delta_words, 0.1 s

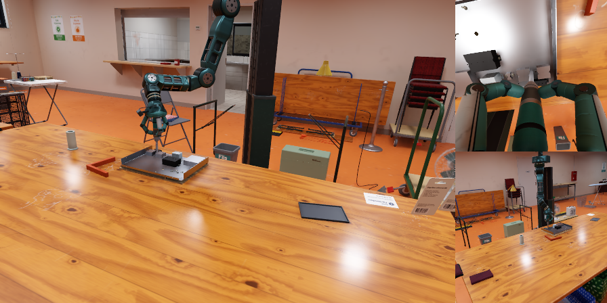R -307 381 1243, 0 100 1, -47 0 88, 24, tips 0 -21 136, 18 10 134, -16 10 132. Base. Camera 494, 2 34 94, 100 -5 0

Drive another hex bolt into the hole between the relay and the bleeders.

R up 1 tipaway 0 close 15t500511494i486490489m515493489 B500500500
